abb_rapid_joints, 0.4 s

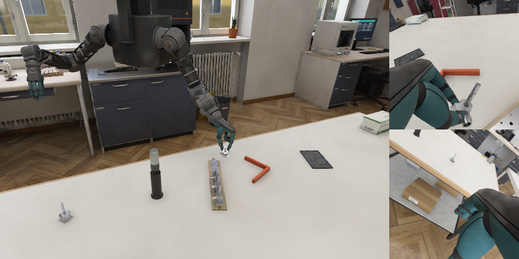R joints -2 52 10 122 -106 80 157, 440 -331 233, 0 0 -100, 70 72 0, 96, tips 15 -12 123, 21 106 124, 4 106 125, -13 107 122. L joints -22 15 41 115 -7 -76 79, 300 653 92, 32 11 -94, 20 -98 -5, 3, tips 16 -33 124, 16 -57 126, 7 -45 63, -10 -43 56. Torso joints 382. Base. Camera 1231 928 685, -80 -37 -46, -43 90 1
T_ROB_R: MoveAbsJ [-2.2,52.2,9.9,121.7,-105.9,79.9,156.7], vmax, fine, tool0;
T_ROB_R: g_MoveTo 96.0;
T_ROB_R: Set_thumb [15.0,-12.0,123.1];
T_ROB_R: Set_index [21.1,105.7,124.2];
T_ROB_R: Set_middle [4.0,106.2,125.3];
T_ROB_R: Set_ring [-12.5,106.7,121.6];
T_ROB_L: MoveAbsJ [-22.3,14.9,40.6,115.1,-6.8,-76.0,79.2], vmax, fine, tool0;
T_ROB_L: g_MoveTo 2.6;
T_ROB_L: Set_thumb [15.7,-33.4,124.2];
T_ROB_L: Set_index [16.4,-57.0,125.7];
T_ROB_L: Set_middle [6.5,-45.1,63.0];
T_ROB_L: Set_ring [-10.0,-43.2,55.9];
Set_torso [381.6];
Set_base [0.0,0.0,0.0];

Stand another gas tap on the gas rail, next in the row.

T_ROB_R: MoveAbsJ [-2.2,52.2,9.9,121.7,-105.8,80.0,156.7], vmax, fine, tool0;
T_ROB_R: Set_thumb [14.9,-11.9,123.1];
T_ROB_L: MoveAbsJ [-21.6,11.6,31.9,111.1,-22.8,-61.6,111.8], vmax, fine, tool0;
T_ROB_L: g_MoveTo 0.4;
T_ROB_L: Set_thumb [17.9,-51.3,118.2];
T_ROB_L: Set_index [18.8,-40.6,119.0];
T_ROB_L: Set_middle [6.5,-45.1,62.9];
T_ROB_L: Set_ring [-10.0,-42.5,55.7];
Set_base [0.0,0.1,0.0];
